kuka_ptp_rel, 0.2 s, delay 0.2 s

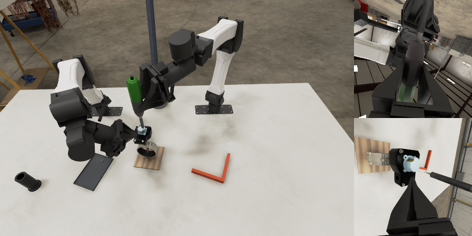R joints 22 33 53 85 45 12, 372 -35 213, -17 70 -70, -17 67 72, 0. L joints 36 -12 100 14 71 4, 372 3 344, 56 -81 -19, 80 59 -14, 30. Camera 752 130 717, -66 -3 -75, -1 100 -3

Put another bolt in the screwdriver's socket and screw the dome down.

L: PTP_REL {A1 0.00, A2 -0.23, A3 0.17, A4 -0.63, A5 0.00, A6 0.02}
L: GRIP(20.2)
